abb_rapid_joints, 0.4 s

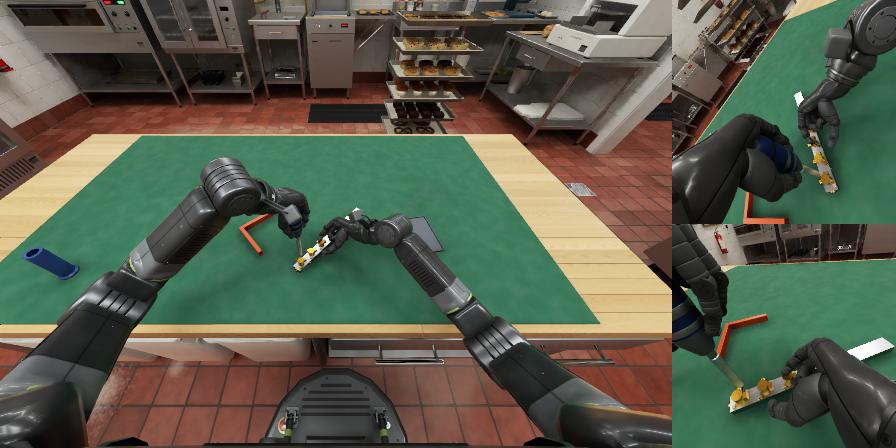R joints 33 17 -37 94 54 -57 36, 486 38 50, -24 68 -69, 96 28 -6, 23, tips 15 20 125, 14 74 125, 6 43 74, -10 41 66, -21 39 59. L joints 51 33 -42 119 46 -91 28, 459 100 164, 0 0 -100, -87 50 0, 25, tips 19 -24 125, 24 -64 126, 5 -63 124, -10 -43 56, -22 -42 51. Torso joints 263. Base. Head 0 46. Camera 104 1 589, 65 0 -76, 0 -100 0
T_ROB_R: MoveAbsJ [32.8,17.5,-37.3,93.7,53.8,-56.8,36.4], vmax, fine, tool0;
T_ROB_R: g_MoveTo 23.2;
T_ROB_R: Set_thumb [15.3,20.3,124.7];
T_ROB_R: Set_index [14.2,73.7,125.1];
T_ROB_R: Set_middle [6.0,43.4,74.2];
T_ROB_R: Set_ring [-9.8,40.6,65.6];
T_ROB_R: Set_little [-21.4,39.0,59.3];
T_ROB_L: MoveAbsJ [51.2,32.5,-41.7,119.5,45.8,-91.4,27.9], vmax, fine, tool0;
T_ROB_L: g_MoveTo 24.5;
T_ROB_L: Set_thumb [19.1,-24.1,124.5];
T_ROB_L: Set_index [23.5,-64.4,125.7];
T_ROB_L: Set_middle [5.3,-62.8,124.4];
T_ROB_L: Set_ring [-10.2,-42.6,55.9];
T_ROB_L: Set_little [-21.7,-41.8,50.8];
Set_torso [263.1];
Set_base [0.0,0.0,0.0];
Set_head [0.0,45.7];

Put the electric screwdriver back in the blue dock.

T_ROB_R: MoveAbsJ [34.8,18.0,-36.6,96.8,53.4,-60.9,40.0], vmax, fine, tool0;
T_ROB_R: g_MoveTo 23.9;
T_ROB_R: Set_thumb [15.6,19.6,123.8];
T_ROB_R: Set_index [14.6,74.5,125.5];
T_ROB_R: Set_middle [6.2,43.5,74.5];
T_ROB_R: Set_ring [-9.8,40.7,65.7];
T_ROB_R: Set_little [-21.3,39.0,59.3];
T_ROB_L: MoveAbsJ [59.2,30.3,-38.9,119.2,51.9,-99.3,29.6], vmax, fine, tool0;
T_ROB_L: g_MoveTo 9.5;
T_ROB_L: Set_thumb [20.1,-55.6,113.5];
T_ROB_L: Set_index [20.6,-46.4,119.7];
T_ROB_L: Set_middle [5.2,-49.8,118.3];
T_ROB_L: Set_ring [-10.6,-42.1,56.3];
T_ROB_L: Set_little [-21.2,-41.5,51.1];
